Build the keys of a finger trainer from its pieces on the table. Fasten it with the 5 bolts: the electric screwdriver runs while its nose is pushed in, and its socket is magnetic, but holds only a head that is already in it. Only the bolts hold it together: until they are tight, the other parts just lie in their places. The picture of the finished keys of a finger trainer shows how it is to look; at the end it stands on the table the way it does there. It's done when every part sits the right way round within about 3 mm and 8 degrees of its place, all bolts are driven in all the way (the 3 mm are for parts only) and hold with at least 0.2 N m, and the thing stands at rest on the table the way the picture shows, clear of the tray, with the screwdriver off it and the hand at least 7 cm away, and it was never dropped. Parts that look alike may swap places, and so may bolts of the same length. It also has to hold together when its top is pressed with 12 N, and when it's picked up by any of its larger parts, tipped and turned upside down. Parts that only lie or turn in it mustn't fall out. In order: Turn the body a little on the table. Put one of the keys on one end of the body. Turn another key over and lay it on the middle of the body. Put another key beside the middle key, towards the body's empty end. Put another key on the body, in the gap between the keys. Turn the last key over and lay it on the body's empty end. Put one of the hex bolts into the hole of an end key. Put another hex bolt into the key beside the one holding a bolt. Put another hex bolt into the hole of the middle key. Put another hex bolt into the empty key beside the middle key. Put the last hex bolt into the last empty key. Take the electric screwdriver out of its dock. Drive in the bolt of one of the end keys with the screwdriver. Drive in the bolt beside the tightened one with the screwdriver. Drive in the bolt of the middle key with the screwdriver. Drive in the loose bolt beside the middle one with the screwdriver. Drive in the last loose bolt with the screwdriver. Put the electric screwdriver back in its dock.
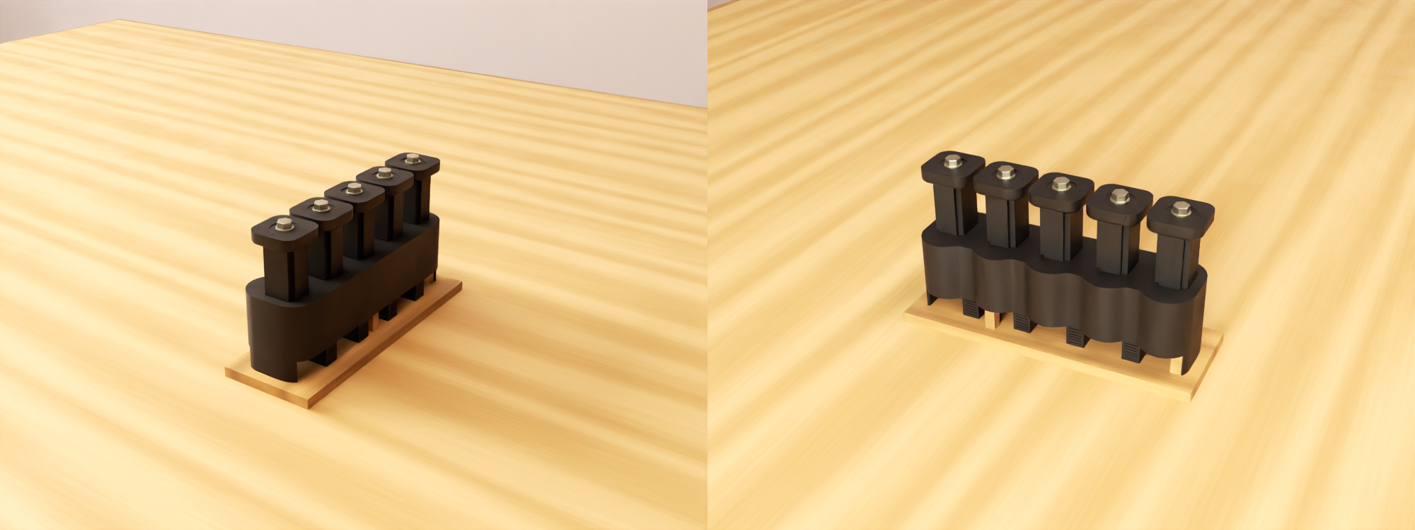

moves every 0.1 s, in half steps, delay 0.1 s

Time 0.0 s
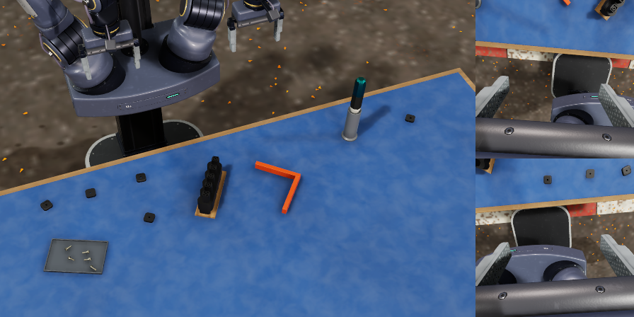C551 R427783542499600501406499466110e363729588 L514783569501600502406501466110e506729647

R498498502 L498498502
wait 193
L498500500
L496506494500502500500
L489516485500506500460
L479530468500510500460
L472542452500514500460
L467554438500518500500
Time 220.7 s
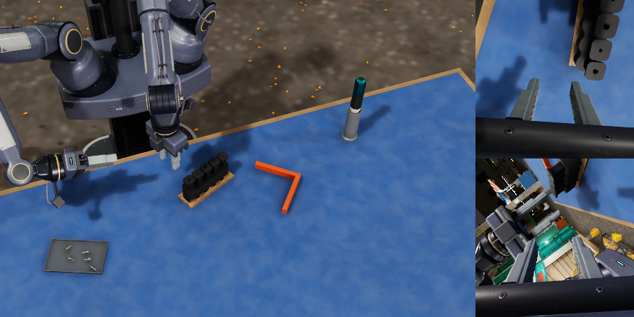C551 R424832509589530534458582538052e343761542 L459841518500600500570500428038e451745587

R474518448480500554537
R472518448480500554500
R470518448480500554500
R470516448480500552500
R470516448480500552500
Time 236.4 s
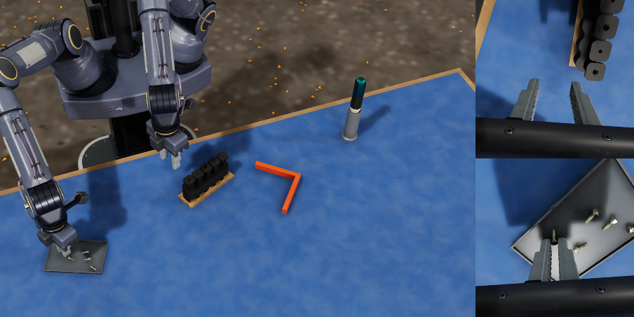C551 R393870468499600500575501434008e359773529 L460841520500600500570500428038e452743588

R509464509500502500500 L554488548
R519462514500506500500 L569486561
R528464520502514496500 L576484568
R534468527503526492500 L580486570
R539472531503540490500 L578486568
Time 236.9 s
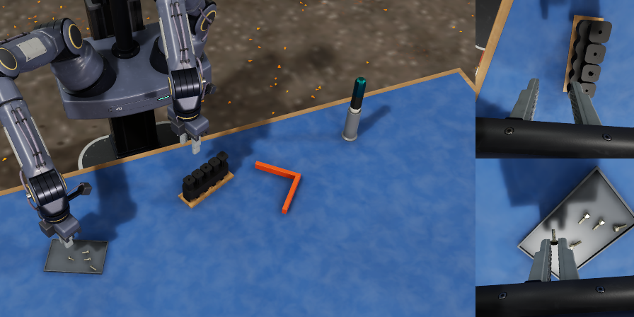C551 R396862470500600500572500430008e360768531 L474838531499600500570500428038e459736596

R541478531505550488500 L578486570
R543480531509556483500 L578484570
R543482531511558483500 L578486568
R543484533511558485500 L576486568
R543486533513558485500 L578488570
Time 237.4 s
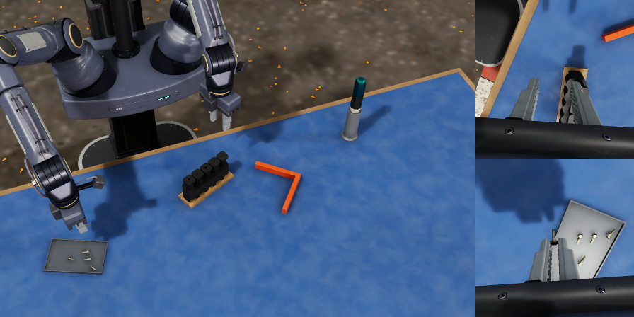C551 R408856478514599503529499404008e360761536 L496834550499600500569501428038e474729611

R543486533515558483500 L578488570
R543488533517558485500 L576488568
R543488533519556484500 L571488564
R543488533521556484500 L561490555
R543490533523554486500 L546490542
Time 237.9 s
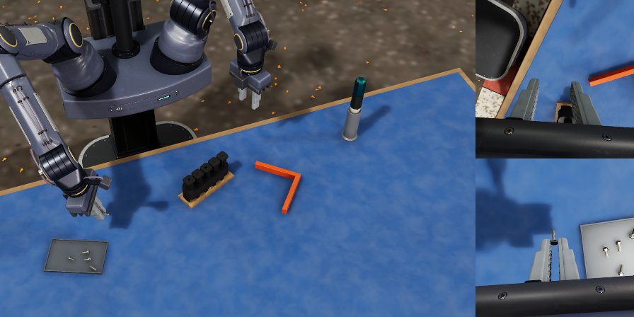C551 R419853486530595506479513403008e361757539 L516831567499600500569501428038e485726624

R543488533525554486500 L530492530
R543488535525554486500 L518496519
R543488535527554486500 L509498509
R543488533529554486500
R541488531531552487500
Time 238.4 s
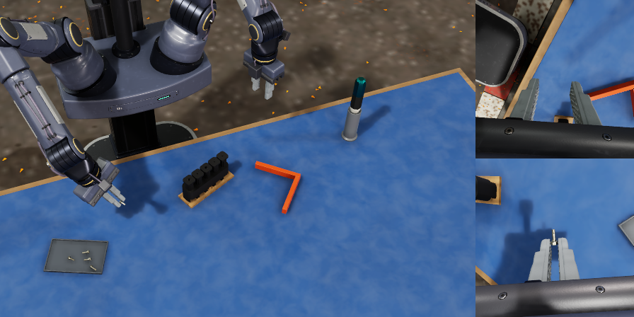C551 R430851494545589508439537430008e362754541 L522830573499600500569501428038e487726627

R543488533531552487500
R543488535533550487500
R543486535535550487500
R541486533537546487500
R543486533537546487500
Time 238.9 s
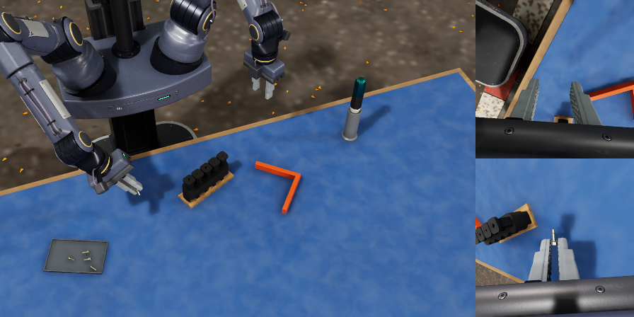C551 R441848503558581510422559477008e364752543 L522830573499600500569501428038e487726627

R543488533539546487500
R541486531539544489500
R541488533541542489500
R541488535543542488500
R541488533545540488500
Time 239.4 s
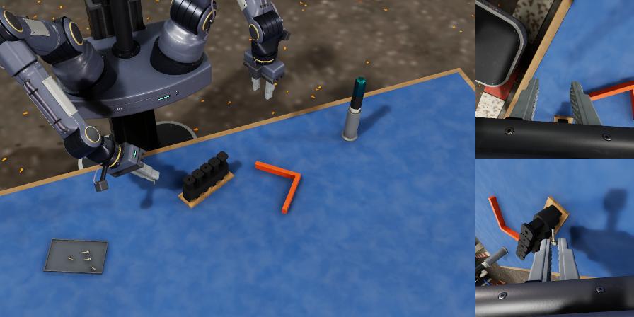C551 R452845511570570511430565531008e365752542 L522830573499600500569501428038e487726627

R541486533547540488500
R543486531545538488500
R541488531547536490500
R541490531549534490500
R541490531549534490500
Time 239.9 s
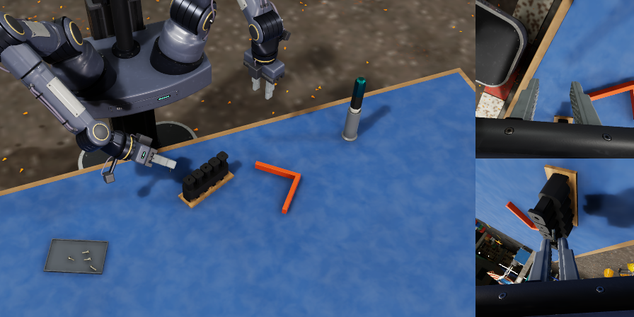C551 R462842518580559512452549573008e366753541 L522830573499600500569501428038e487726627

R543492531551532490500
R542492529549530490500
R542494529543526490500
R542496527536520493500
R544500525526512496500
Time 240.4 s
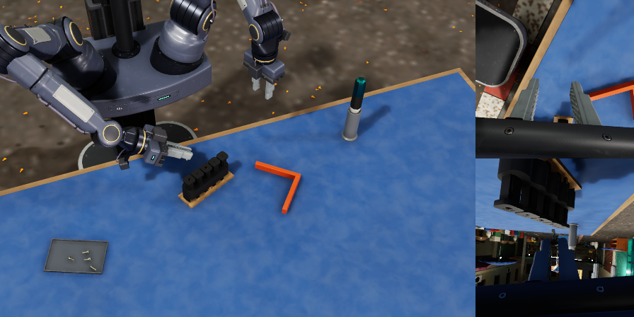C551 R474841526588547512479514597008e367759536 L522830573499600500569501428038e487726627

R544506523516506497500
R535508515
R527508508
R516506505500502500500
R508506505
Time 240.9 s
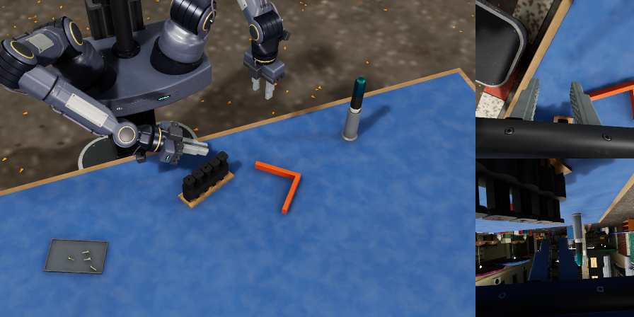C551 R484842530589543513485501599008e372767530 L522830573499600500569501428038e487726627

R502502504
hold
hold
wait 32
R506498502
R520500502
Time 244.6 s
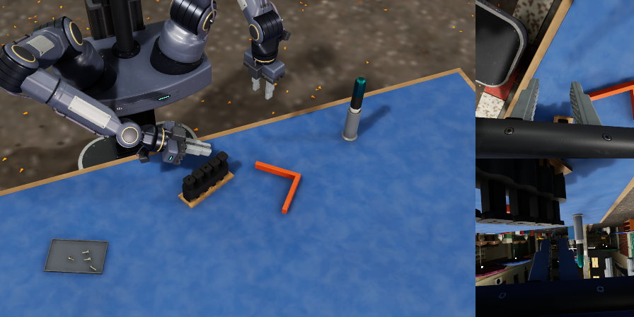C551 R485843531589543512486501599008e372767530 L522830573499600500569501428038e487726627

R535502505
R545504506502500500500
R539504505
R526504504
R512500503
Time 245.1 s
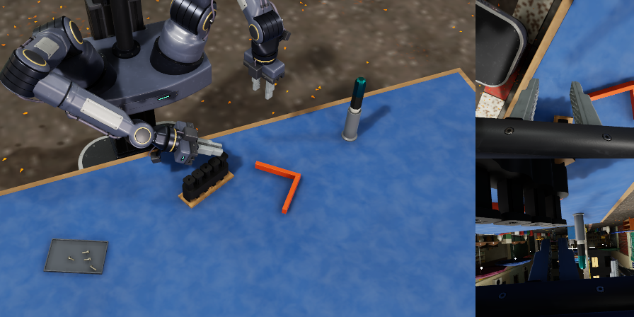C551 R494844531589543513486500599008e380771528 L522830573499600500569501428038e487726627

hold
hold
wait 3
R500500502
R502504502
R502504504
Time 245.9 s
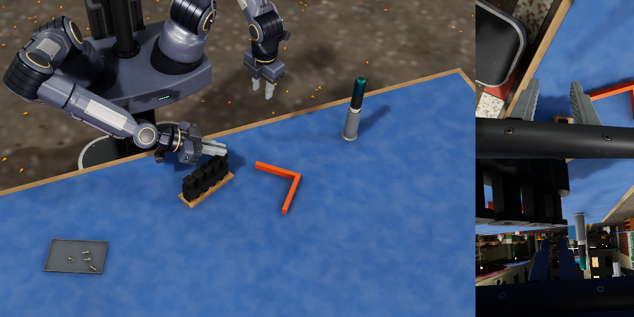C551 R496844532589543513486500599008e380771528 L522830573499600500569501428038e487726627

R500504504
R500502504
R500502504
R500500502500500498500
R500500498502500496500
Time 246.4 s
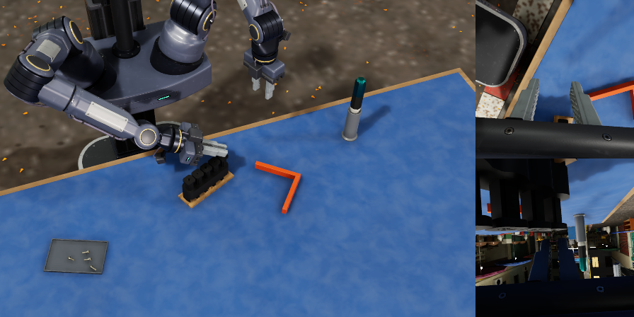C551 R496845532590543513486500599008e380773527 L522830573499600500569501428038e487726627

R498500498501500492500
R498500500501500490500e470550480
R496500502503500486500
R496498502503500482500
R496498502502500480500e464572481
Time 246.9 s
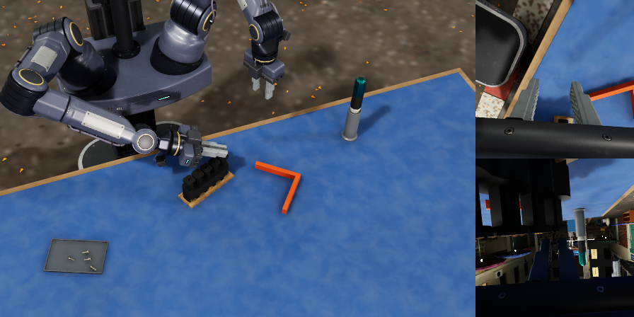C551 R496846532592536513486500599008e375782523 L522830573499600500569501428038e487727627

R494500500503500482500
R496500500503500482500
R496502502503500484500
R496500502501502488500
hold
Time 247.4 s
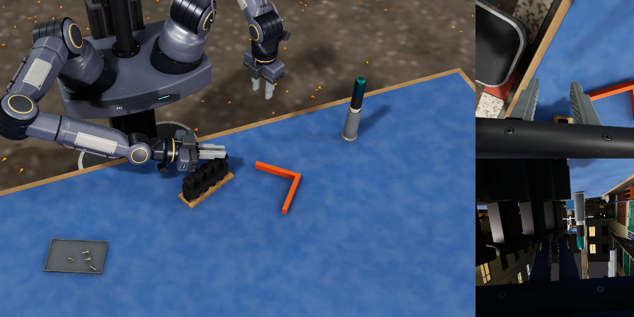C551 R495846532597520514486500599008e367799520 L522830573499600500569501428038e487726626

R498502502
hold
R500502502
hold
hold
hold
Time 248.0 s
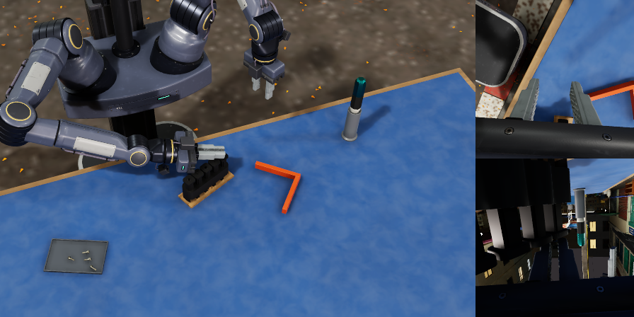C551 R495846532598518513487500599008e366803520 L522830573499600500569501428038e487726626

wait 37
R498500500500500500515
R498500500500500500509
hold
hold
hold
hold
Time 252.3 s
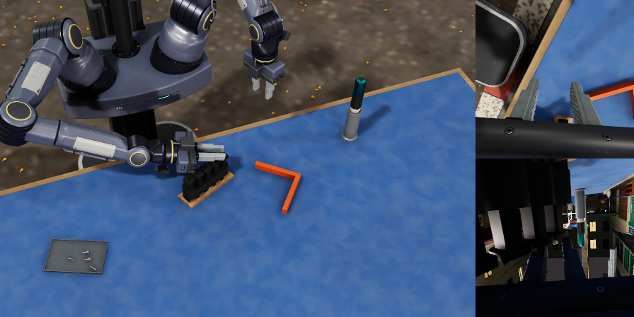C551 R495847532598518513487500599017e366803520 L522830573499600500569501428038e487726626

hold
R494492502
R488488501
R475482494
R465480489500498500503
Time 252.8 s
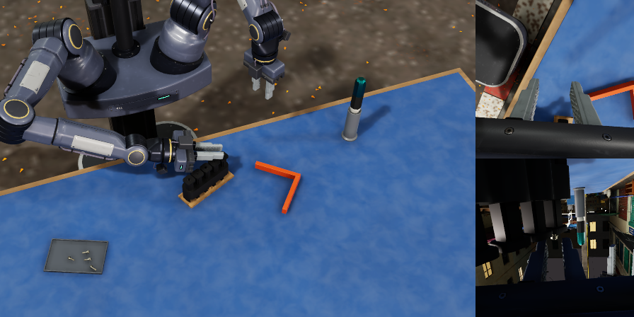C551 R494845531598518513487500599017e365802520 L522830573499600500569501428038e487726626

R452482478496498502500
R446488472488498505500
R443494466479496508500
R441500463469492511497
R441504461457488516500
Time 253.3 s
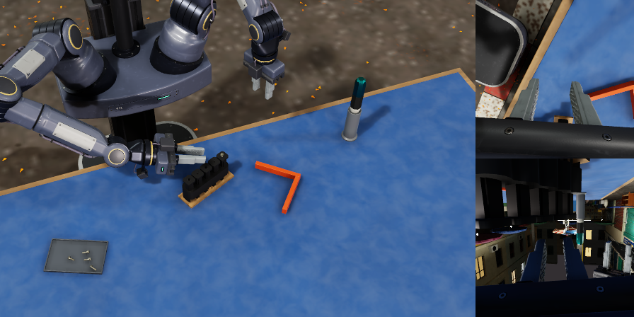C551 R479842523596525514483513598020e358782525 L522830573499600500569501428038e487726626

R443508461451484520500
R445510460447480520500
R445512460449478520500
R444512458449476520500
R442512457450474522500
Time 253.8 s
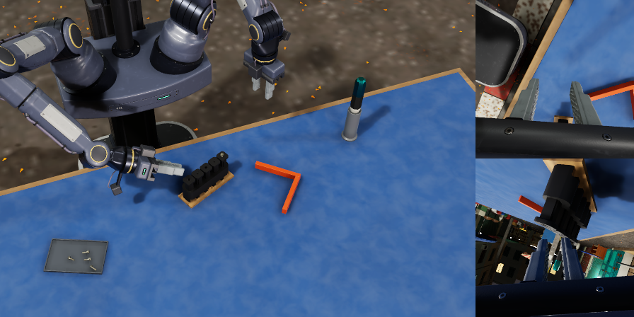C551 R464846512587547513462549578015e360766532 L522830573499600500569501428038e487726626

R442512459452472522500
R440514459454470522500
R443514461456468522500
R443512461458466522500
R443510461460464521500
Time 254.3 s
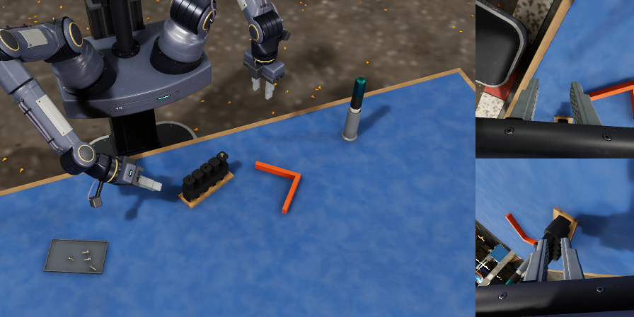C551 R450849502574566512436564544015e362759536 L522830573499600500569501428038e487726626

R440512459462464523500
R442512459462462523500
R441512461464460523500
R439512461466456523500
R439510461470456523500
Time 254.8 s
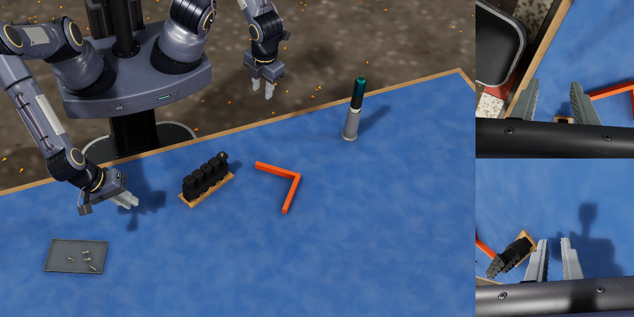C551 R435852491555583509417556497015e364757538 L522830573499600500569501428038e487726626

R441510461472454524500
R438510459472454524500
R438510459474452524500
R438510459478452526500
R440510459480450526500
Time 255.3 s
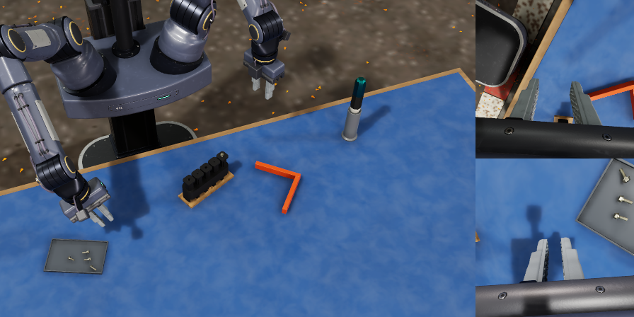C551 R419855480534594506420532450015e366758536 L522830573499600500569501428038e487726626

R440512457482450526500
R440514459486450525500
R440514459488448527500
R443518463490454525500
R445524464492462521500
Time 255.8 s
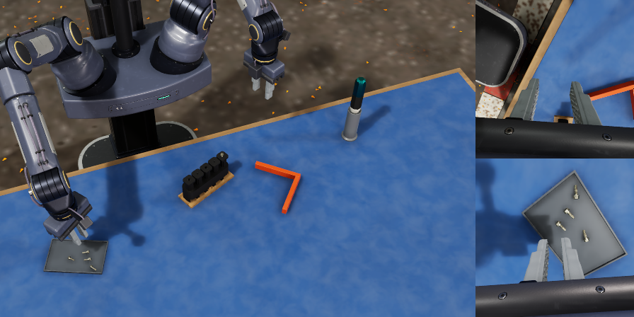C551 R403859468509600503447508416015e369764532 L522830573499600500569501428038e487726626

R456528472495474514500
R470528480499482510500
R485524491
R496516498
hold
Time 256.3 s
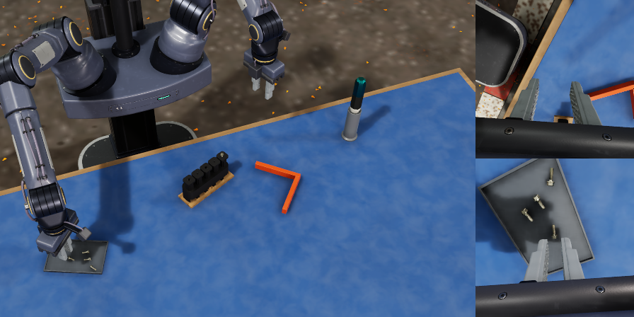C551 R395866463499600502463501407015e370771528 L522830573499600500569501428038e487726626

hold
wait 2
R500500502
hold
hold
R500498502
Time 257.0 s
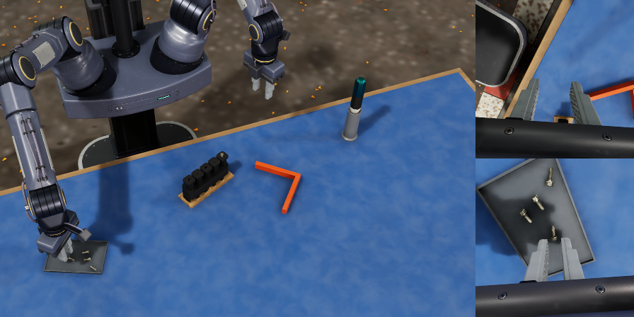C551 R395866463499600502462501407015e370771528 L522830573499600500569501428038e487726626

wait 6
R500500502
R500506502498498500500
R500510502
R498510502500498500500
R498508502
R500506502
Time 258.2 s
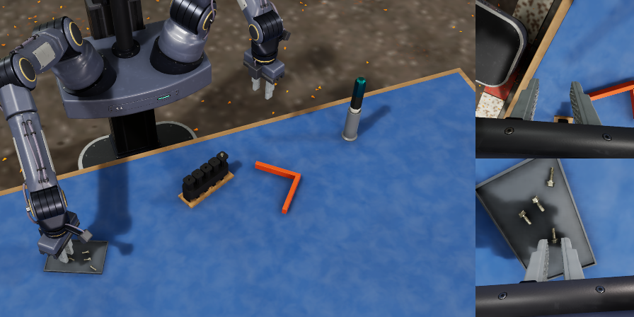C551 R395869463499600501464501407015e370772527 L522830573499600500569501428038e487726626

R500504502
R500504502
R500504502
R500504502
hold
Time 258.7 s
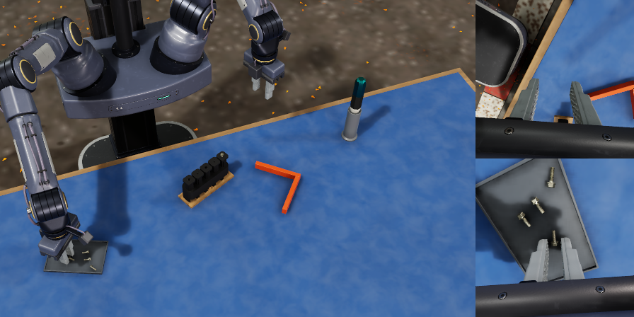C551 R395870463499600501464501407015e370773527 L522830573499600500569501428038e487726626

R498502502
R498504502
R500498502
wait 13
R498498502
R496498502500500500485
hold
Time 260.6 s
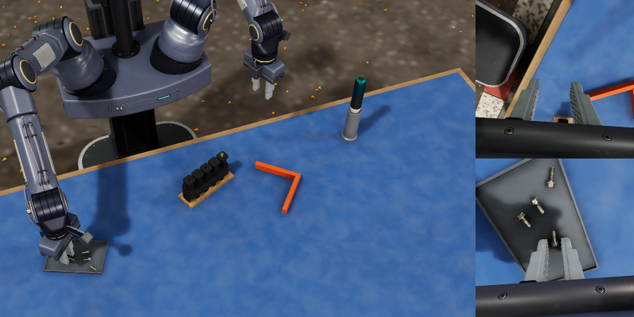C551 R395870463499600501464501407015e370773527 L522830573499600500569501428038e487726626

hold
hold
hold
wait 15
R500492502
R500484502
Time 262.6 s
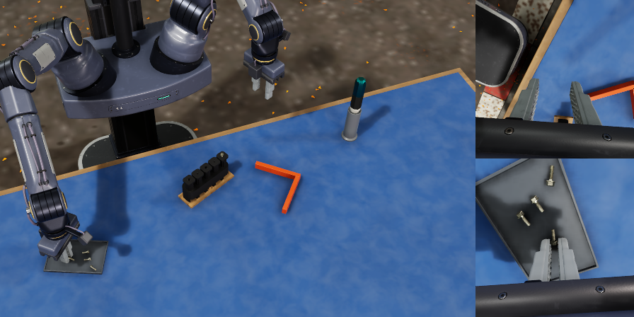C551 R395870463499600502464501407008e370773527 L522830573499600500569501428038e487726626

R504472506
R511462511
R522458522500506498500
R532460529502512494500
R541464537503524490500
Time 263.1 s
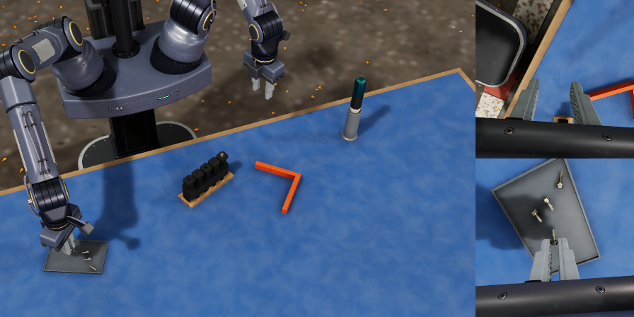C551 R399861466501600501460502408008e370766531 L522830573499600500569501428038e487726626

R545470536505534486500
R547476538507544481500
R549480540508552479500
R552482542512556479500
R552482542514554477500
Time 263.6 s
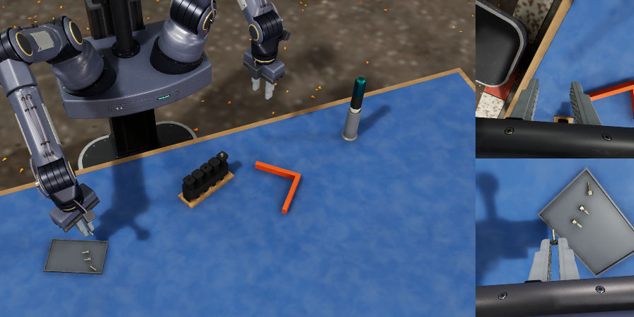C551 R410856475515599504431513428008e370759535 L522830573499600500569501428038e487726626

R550484542516554477500
R549486540518554478500
R552486542522554478500
R552486542524552478500
R550486542526552480500
